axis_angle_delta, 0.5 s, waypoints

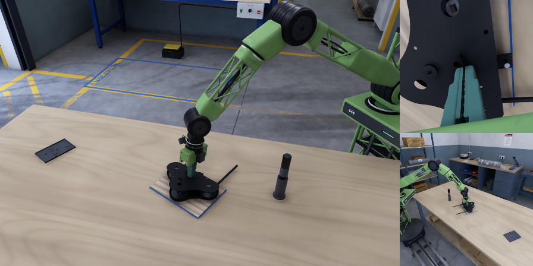R 1033 -48 43, 16 8 -98, -88 -43 -18, 1. Base. Camera 1393 799 923, -35 -73 -59, -91 42 0

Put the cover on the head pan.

position: 0.0 0.1 -0.4; rotation: 0.35 -0.36 -0.87 0.1; gripper: 0.0
base: 0.0 0.0 0.0
